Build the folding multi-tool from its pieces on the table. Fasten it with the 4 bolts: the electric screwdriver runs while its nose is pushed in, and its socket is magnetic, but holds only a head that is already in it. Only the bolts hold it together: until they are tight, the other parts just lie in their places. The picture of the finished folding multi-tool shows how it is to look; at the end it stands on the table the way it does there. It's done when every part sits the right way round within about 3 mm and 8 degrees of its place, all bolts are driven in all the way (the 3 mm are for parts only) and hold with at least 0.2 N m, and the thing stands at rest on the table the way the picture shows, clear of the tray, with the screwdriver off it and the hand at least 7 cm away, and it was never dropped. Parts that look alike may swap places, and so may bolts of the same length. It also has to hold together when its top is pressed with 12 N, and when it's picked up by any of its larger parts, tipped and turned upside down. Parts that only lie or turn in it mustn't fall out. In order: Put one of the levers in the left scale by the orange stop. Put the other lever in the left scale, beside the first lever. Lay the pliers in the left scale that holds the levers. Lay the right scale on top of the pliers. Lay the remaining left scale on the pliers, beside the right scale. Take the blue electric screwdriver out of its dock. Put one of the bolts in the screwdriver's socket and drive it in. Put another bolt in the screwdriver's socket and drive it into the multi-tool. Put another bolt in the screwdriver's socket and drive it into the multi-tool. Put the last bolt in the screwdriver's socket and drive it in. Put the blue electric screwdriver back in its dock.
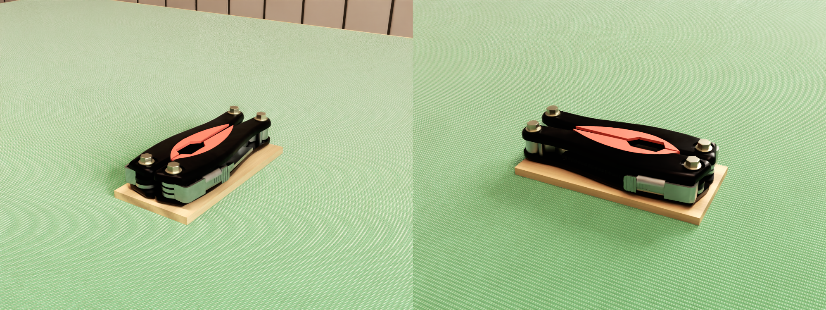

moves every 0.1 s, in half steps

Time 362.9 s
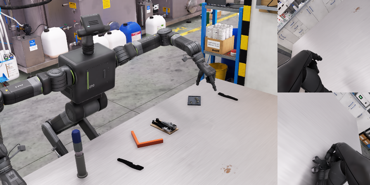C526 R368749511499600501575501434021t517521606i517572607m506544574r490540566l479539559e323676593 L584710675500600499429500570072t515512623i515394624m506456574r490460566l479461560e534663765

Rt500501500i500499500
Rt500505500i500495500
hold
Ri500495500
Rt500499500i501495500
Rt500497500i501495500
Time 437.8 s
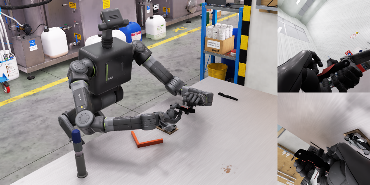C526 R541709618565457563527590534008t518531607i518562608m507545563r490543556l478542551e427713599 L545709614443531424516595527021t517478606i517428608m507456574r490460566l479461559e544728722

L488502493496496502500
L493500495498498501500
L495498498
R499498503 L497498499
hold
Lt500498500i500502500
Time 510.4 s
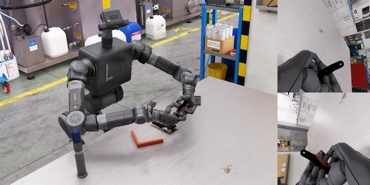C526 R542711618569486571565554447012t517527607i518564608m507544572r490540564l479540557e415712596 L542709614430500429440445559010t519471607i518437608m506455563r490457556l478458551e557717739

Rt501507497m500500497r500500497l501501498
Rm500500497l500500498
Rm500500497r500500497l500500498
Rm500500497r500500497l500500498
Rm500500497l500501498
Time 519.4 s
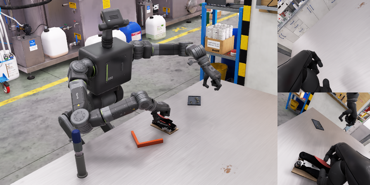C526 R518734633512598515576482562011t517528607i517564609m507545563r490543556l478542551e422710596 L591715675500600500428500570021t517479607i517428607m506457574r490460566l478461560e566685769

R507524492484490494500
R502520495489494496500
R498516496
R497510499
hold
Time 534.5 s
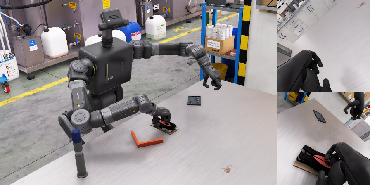C526 R519742632511599508580487559019t517524607i517571609m507545563r490542557l478542552e422711597 L591715675500600500428500570021t517479607i517428607m506457574r490460566l478461560e566685769

Ri500499500
Rm500499501r500500501l500499500
hold
Ri500499499m500500501
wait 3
Ri500501500
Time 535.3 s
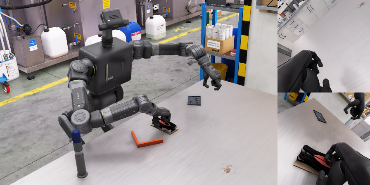C526 R519742632510599508580487559018t517524607i517570608m507545565r490542558l478541552e421711597 L591715675500600500428500570021t517479607i517428607m506457574r490460566l478461560e566685769

hold
hold
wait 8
Ri500499500m500499504r500499504l500499503
Rt500501500m500499507r500499505l500499505
Rm500499507r500499506
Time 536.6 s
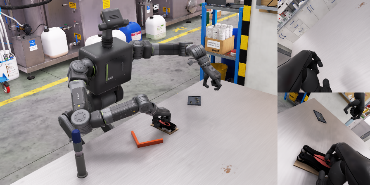C526 R519742632510599508580487559018t517524607i517570608m507544568r490541561l478540554e421711597 L591715675500600500428500570021t517479607i517428607m506457574r490460566l478461560e566685769

Rm500500505r500499504l501499504
hold
hold
hold
hold
hold
hold
Rr500500501l500500501
Rm500500501
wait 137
R498494501
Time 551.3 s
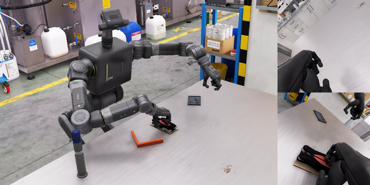C526 R519742632510599508580487559017t517525607i517570608m507544574r490540566l479539559e421711597 L591715675500600500428500570021t517479607i517428607m506457574r490460566l478461560e566685769

R496486502
R498472501
R497458499
R497450499
R496450500
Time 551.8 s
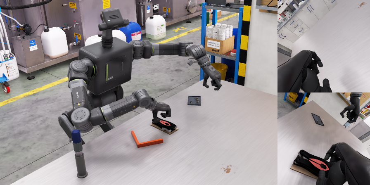C526 R519734632511599508580487559017t517525607i517570608m507544574r490540566l479539559e422708595 L591715675500600500428500570021t517479607i517428607m506457574r490460566l478461560e566685769

R496460502
R498472501
R498484501
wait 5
Rt500500499
Rt506502501i500504502m500500502
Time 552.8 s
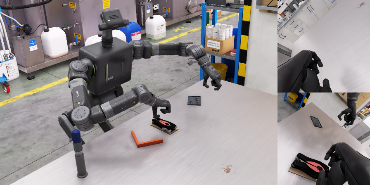C526 R518729632510599508580487559017t517525607i517570608m507544574r490540566l479539559e424705595 L591715675500600500428500570021t517479607i517428607m506457574r490460566l478461560e566685769

Rt528516502i500519509m499501518r500499508l500500502
Rt545535495i502546507m497533547r498512538l499500516
Rt544552481i504560493m497586541r495557554l490525542
Rt521559469i509550484m499605509r493599527l482568535
Rt497549470i509529482m501580482r495589499l482578512
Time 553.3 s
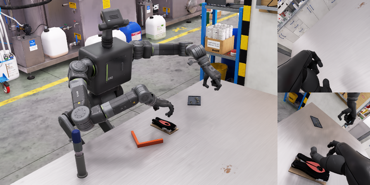C526 R518729632510599508580487559036t570573593i521631608m503618624r485590622l472561601e424705595 L591715675500600500428500570021t517479607i517428607m506457574r490460566l478461560e566685769

Rt488530479i506511491r498550481l487557489
Rt489513492i502505494m500509491r500514489l497522487
Rt493504498r499508492l500508493
Rt496501501l500506494
Rm500501499
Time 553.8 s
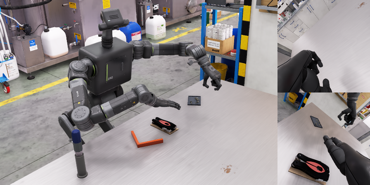C526 R518729632510599508580487559029t556604574i526643597m504653602r482644599l460621587e424705595 L591715675500600500428500570021t517479607i517428607m506457574r490460566l478461560e566685769

Rr500501499
hold
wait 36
R494490496504502498500
R489480492507504497500
R481462483512508492500
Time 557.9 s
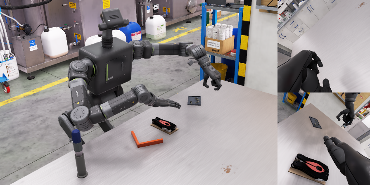C526 R518727631511599510580485558030t555604575i526643597m504654602r482645597l460623585e422705594 L591715675500600500428500570021t517479607i517428607m506457574r490460566l478461560e566685769

R473446475517514490500e455486489
R461430465523518489500
R452418461527520487500
R450414460529522486500
R451412459529524486500
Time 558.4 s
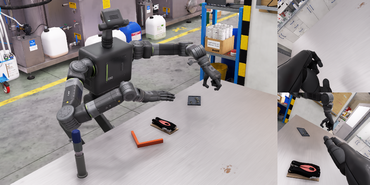C526 R509710623525593526585466540030t555604575i526643597m504654602r482645597l460623585e406702592 L591715675500600500428500570021t517479607i517428607m506457574r490460566l478461560e566685769

R453418458529522486500
R453422454529522486500
R446426448529522486500
R440428445529522486500
R434432445528522484500e414476519
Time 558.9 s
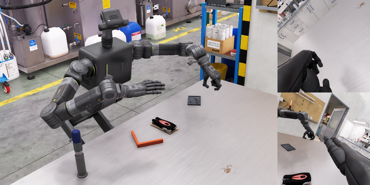C526 R497690612543580541585449512030t555604575i526643597m504654602r482645597l460623585e387698594 L591715675500600500428500570021t517479607i517428607m506457574r490460566l478461560e566685769

R432436446528522484500
R431442444529522486500
R430448438529522486500
R431454440529522486500
R429456445529522486500e416438543
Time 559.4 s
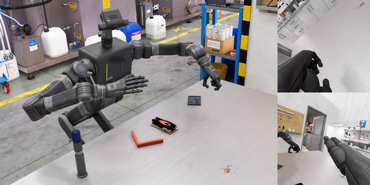C526 R480675597561562549577439481030t555604575i526643597m504654602r482645597l460623585e366691601 L591715675500600500428500570021t517479607i517428607m506457574r490460566l478461560e566685769

R445468460522516490500
R466480476513510494500e460440524
R483492488507504497500
R489494490505504497500e489486510
R486492489507504497500
